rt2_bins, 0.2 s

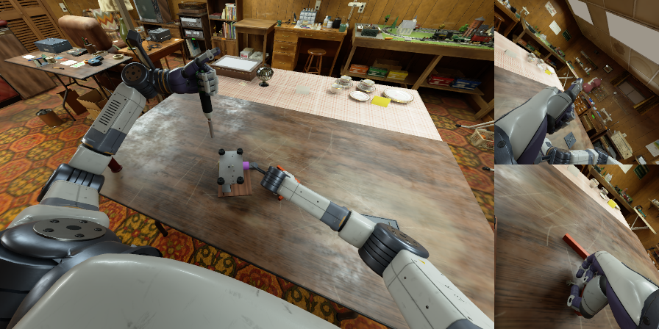R 554 49 10, 0 0 -100, 95 -32 0, 7, tips 17 31 106, 18 62 108, 7 44 74, -10 40 66, -22 40 59. L 511 267 452, -26 -96 -2, -96 26 -3, 0, tips 66 -95 79, 22 -35 64, 5 -33 66, -11 -32 66, -28 -42 73. Base. Head 22 49. Camera 122 29 651, 60 24 -76, 37 -93 0

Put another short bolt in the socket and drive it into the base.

0 129 129 123 128 128 128 237 128 128 128 128 128 128 128 128 128 128 128 128 128 128 128 128 128 128 128 128 128 255 128 128 128 128 128 128 128 128 128 128 128 128 128 128 128 128 128 128 128 128
